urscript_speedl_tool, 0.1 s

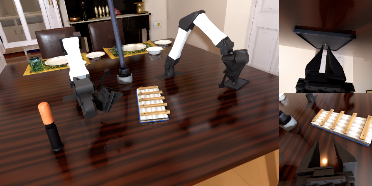R -134 444 873, 64 49 58, 66 3 -75, 45. L 522 525 1084, 60 71 38, -53 -1 85, 13. Camera 542, -3 46 89, 100 7 0

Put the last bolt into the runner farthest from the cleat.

speedl(in_tool([0.000, 0.000, 0.000, 0.00, 0.00, 0.00]), a=5) # right
rq_move(103) # right
speedl(in_tool([-0.041, 0.004, -0.045, 0.03, 0.02, 0.24]), a=5) # left
rq_move(209) # left
